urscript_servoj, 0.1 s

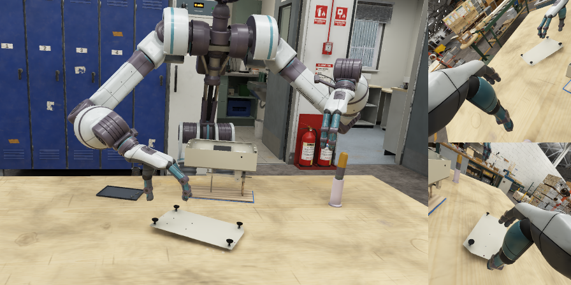R joints 35 43 -19 98 84 -62 -43, 658 -237 100, 5 27 -96, 52 81 26, 108, tips 22 -4 153, 33 124 155, 9 124 154. L joints 36 47 -9 123 58 -85 3, 602 289 265, 0 0 -100, -86 51 0, 112, tips 22 10 153, 34 -121 155, 9 -125 154. Torso joints 518. Base. Camera 1734 -310 532, -95 18 -24, 17 98 6
servoj([0.6107, 0.7427, -0.3379, 1.7049, 1.4634, -1.0894, -0.7436]) # right
rq_move(24) # right
set_thumb([0.022, -0.004, 0.153]) # right
set_index([0.033, 0.124, 0.155]) # right
set_middle([0.009, 0.124, 0.154]) # right
servoj([0.6318, 0.8278, -0.1490, 2.1467, 1.0096, -1.4832, 0.0607]) # left
rq_move(15) # left
set_thumb([0.022, 0.010, 0.153]) # left
set_index([0.034, -0.121, 0.155]) # left
set_middle([0.009, -0.125, 0.154]) # left
set_torso([0.518])
set_base([0.000, 0.000, 0.0000])

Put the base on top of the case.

servoj([0.6621, 0.7619, -0.3964, 1.7278, 1.2521, -1.0886, -0.5274]) # right
rq_move(63) # right
set_thumb([0.022, 0.007, 0.153]) # right
set_index([0.033, 0.114, 0.155]) # right
set_middle([0.009, 0.113, 0.154]) # right
servoj([0.6696, 0.7733, -0.2368, 2.1160, 0.9715, -1.4633, 0.0272]) # left
rq_move(55) # left
set_thumb([0.022, -0.001, 0.154]) # left
set_index([0.034, -0.110, 0.155]) # left
set_middle([0.009, -0.114, 0.154]) # left
